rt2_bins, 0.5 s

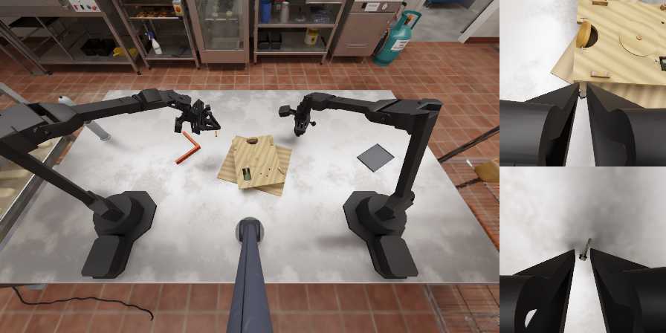R 467 -239 773, 0 0 -100, -96 29 0, 13. L 388 133 900, 9 -64 -77, -99 -16 1, 6. Head 0 60. Camera -93 0 1412, 50 0 -87, 0 -100 0

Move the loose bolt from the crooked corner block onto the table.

0 129 129 143 128 128 128 205 128 128 128 128 128 128 255 128 128
